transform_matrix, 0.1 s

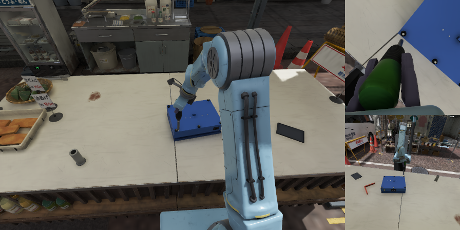R 591 113 269, 16 29 -94, 87 -49 0, 31. Base. Camera 21 180 801, 69 -4 -72, -6 -100 0
matrix: 0.459 0.874 0.162 0.591 0.824 -0.486 0.290 0.113 0.332 0.000 -0.943 0.269; gripper: 0.031
base: 0.000 0.000 0.000

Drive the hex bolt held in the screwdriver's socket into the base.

matrix: 0.459 0.874 0.160 0.596 0.824 -0.486 0.291 0.116 0.332 -0.002 -0.943 0.267; gripper: 0.000
